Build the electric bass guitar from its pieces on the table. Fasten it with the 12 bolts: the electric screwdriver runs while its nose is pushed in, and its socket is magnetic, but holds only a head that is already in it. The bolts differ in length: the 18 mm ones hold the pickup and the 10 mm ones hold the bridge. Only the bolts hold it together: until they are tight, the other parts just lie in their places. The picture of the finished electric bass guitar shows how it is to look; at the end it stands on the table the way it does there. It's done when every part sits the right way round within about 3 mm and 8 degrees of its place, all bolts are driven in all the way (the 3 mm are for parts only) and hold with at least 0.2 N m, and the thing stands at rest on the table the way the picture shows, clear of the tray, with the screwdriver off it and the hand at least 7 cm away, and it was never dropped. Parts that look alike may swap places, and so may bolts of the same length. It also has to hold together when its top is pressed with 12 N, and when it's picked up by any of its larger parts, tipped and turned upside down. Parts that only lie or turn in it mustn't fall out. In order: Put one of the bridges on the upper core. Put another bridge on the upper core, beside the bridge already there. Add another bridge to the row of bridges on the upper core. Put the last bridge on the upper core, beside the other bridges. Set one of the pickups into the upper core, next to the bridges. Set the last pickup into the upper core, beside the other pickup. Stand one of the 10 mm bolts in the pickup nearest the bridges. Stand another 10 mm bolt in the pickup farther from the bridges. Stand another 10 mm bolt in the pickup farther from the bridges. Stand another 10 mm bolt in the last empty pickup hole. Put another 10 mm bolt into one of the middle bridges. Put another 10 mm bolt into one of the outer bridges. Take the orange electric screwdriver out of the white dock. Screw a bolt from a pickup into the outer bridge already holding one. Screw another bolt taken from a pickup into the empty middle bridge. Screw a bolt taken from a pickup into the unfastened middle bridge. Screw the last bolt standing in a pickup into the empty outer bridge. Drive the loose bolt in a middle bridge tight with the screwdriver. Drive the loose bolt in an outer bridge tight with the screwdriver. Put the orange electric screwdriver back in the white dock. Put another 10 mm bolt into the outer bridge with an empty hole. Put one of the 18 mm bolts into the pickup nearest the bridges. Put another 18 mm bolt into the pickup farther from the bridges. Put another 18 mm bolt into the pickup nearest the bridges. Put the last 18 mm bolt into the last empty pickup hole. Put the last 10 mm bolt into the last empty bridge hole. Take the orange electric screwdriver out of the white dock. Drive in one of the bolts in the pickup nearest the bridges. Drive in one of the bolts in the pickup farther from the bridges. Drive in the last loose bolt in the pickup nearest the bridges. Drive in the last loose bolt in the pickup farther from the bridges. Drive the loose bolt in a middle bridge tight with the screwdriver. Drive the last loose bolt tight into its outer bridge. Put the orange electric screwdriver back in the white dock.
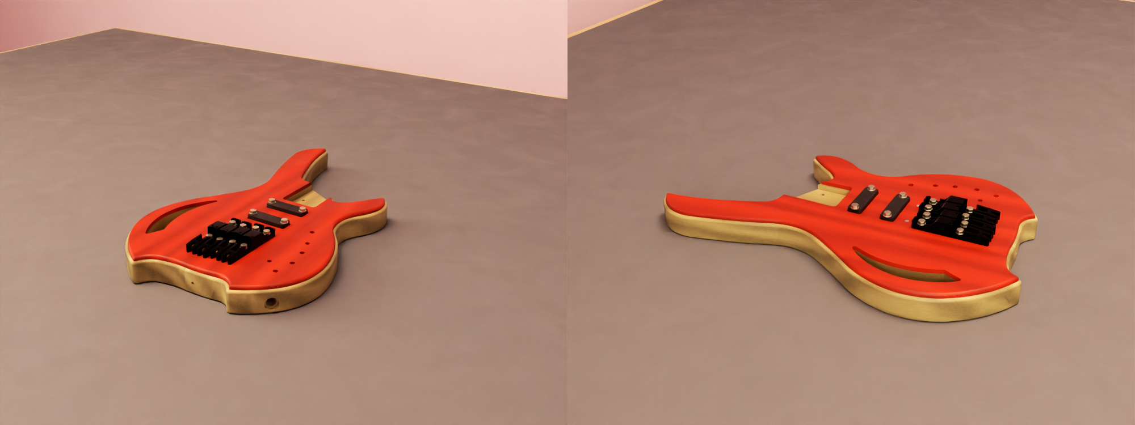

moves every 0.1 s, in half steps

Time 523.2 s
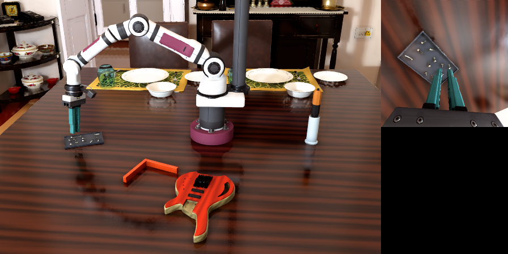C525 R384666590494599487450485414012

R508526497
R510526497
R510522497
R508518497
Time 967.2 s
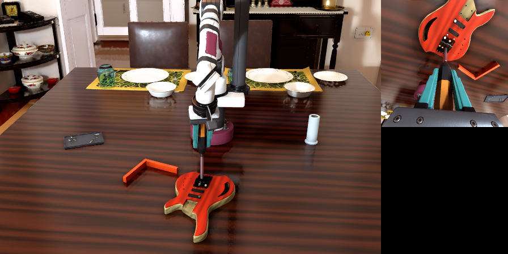C525 R503641517497595532401500489027

hold
hold
hold
hold
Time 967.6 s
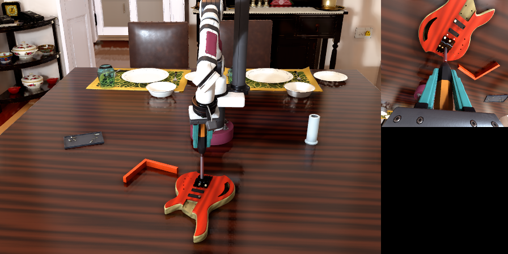C525 R503641517497595532401500489027

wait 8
R500502500
R500506500
R500508500
R500512500
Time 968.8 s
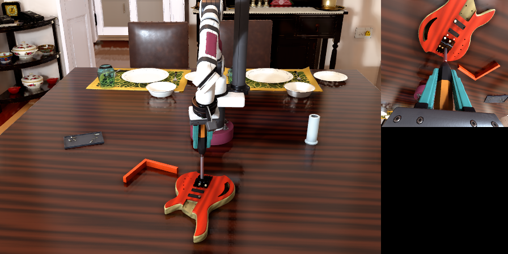C525 R503642517497595532401500489027

R500512500
hold
hold
hold
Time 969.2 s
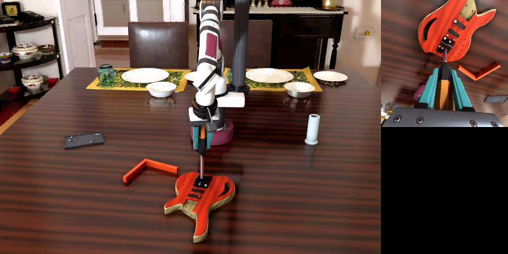C525 R503643517497594533401500489027

hold
hold
hold
hold
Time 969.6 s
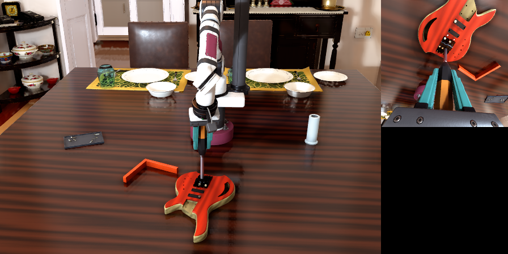C525 R503643517497594533401500489027

hold
hold
R500508500
hold
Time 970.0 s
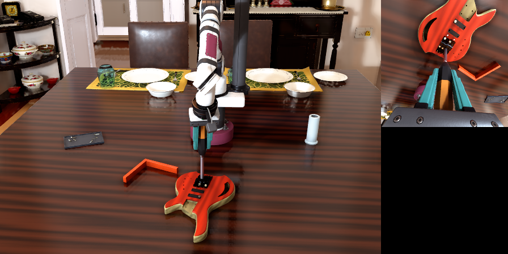C525 R503643517497594533401500489027

R498508500
hold
hold
hold
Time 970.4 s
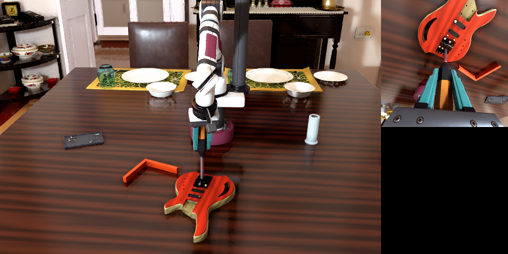C525 R503643517497594533401500489027

hold
hold
R500508500
hold
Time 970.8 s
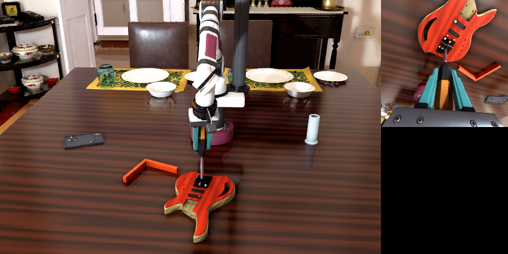C525 R503643517497594533401500489027

hold
hold
hold
hold
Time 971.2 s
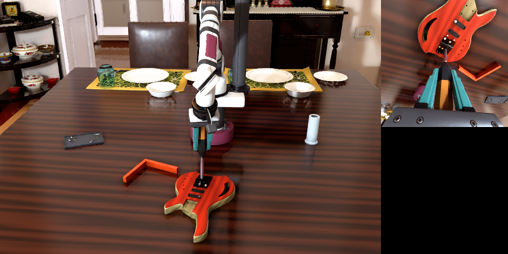C525 R503643517497594533401500489027

hold
R500508500
hold
hold
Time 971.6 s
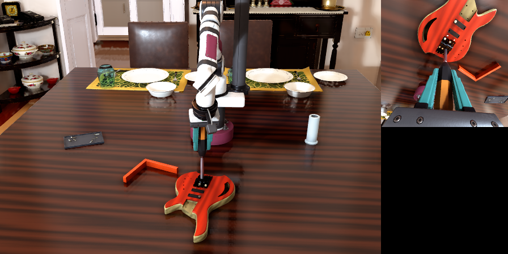C525 R504643517496594533401500489027

hold
hold
R498508500
hold
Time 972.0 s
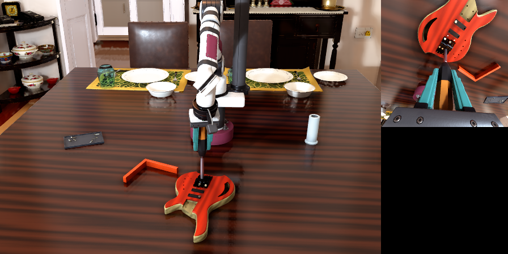C525 R503644517496594533401500489028

hold
hold
hold
hold
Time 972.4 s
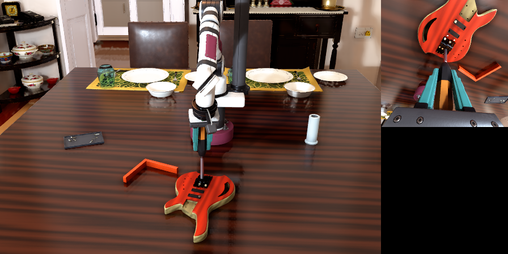C525 R503644517497594533401500489028

R500510502
hold
hold
hold
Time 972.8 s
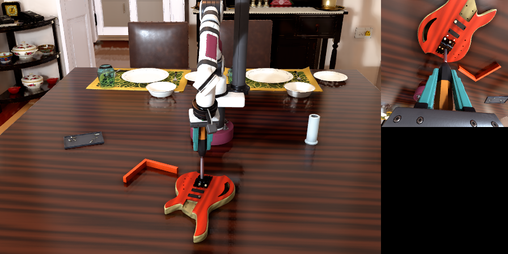C525 R504644517496595532401500489028

hold
hold
hold
hold
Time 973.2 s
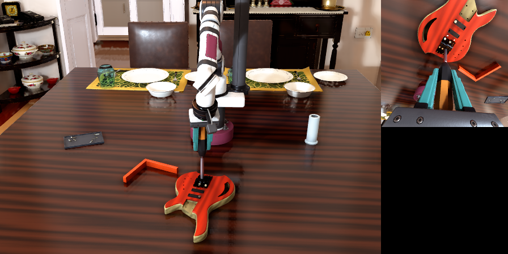C525 R504644517496595532401500489028

hold
hold
hold
hold
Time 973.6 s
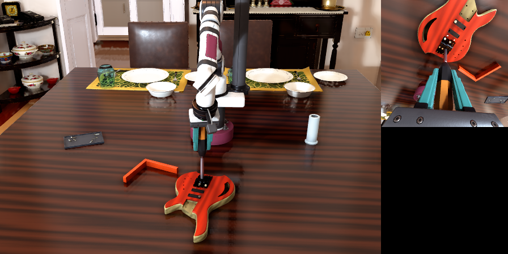C525 R504644517496595532401500489028

hold
hold
hold
hold
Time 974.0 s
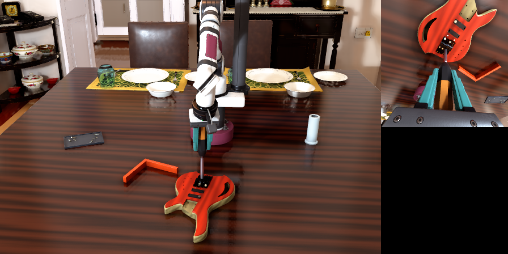C525 R504644517496595532401500489028

hold
hold
hold
hold
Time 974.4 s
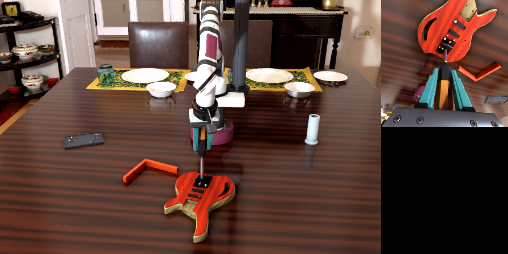C525 R504644517496595532401500489028

hold
hold
hold
hold
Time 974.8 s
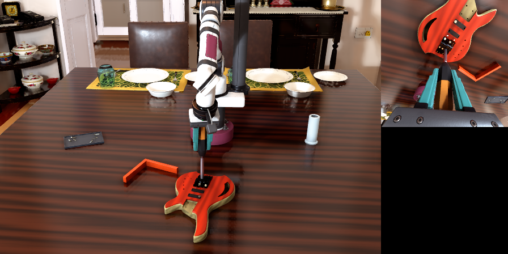C525 R504644517496595532401500489028

hold
hold
hold
hold
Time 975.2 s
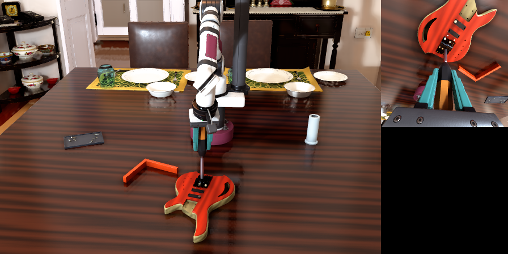C525 R504644517496595532401500489028

hold
hold
hold
hold
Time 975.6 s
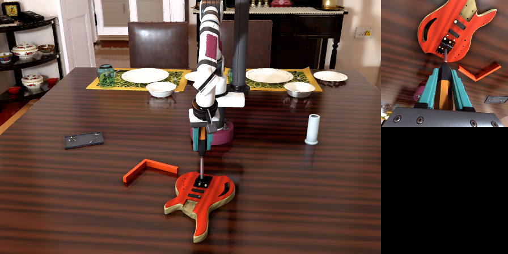C525 R504644517496595532401500489028

hold
hold
R498504500
R498500500500498500500
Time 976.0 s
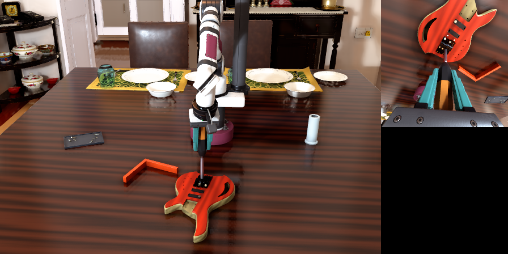C525 R503643517497595532401500489028

R500498500500496500500
R500498500500494500500
R500498500500494500500
R500496502
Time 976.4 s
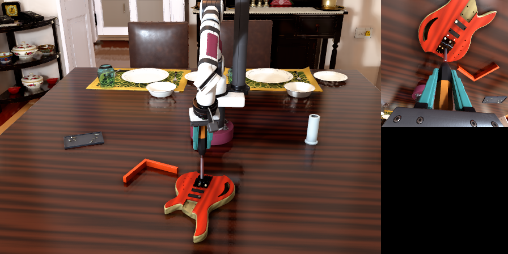C525 R503643517495594532401500486028

R500492500
R500486500
R500482500500502500500
R500484500500504500500
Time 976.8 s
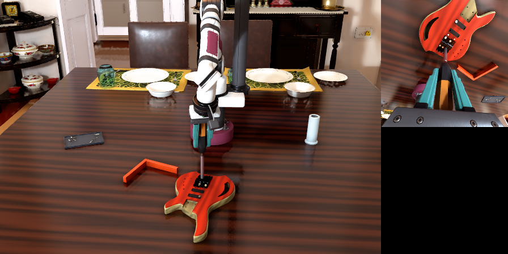C525 R503640517495595532401500486028

R500486500500506500500
R500490500
R500494500500502500500
hold
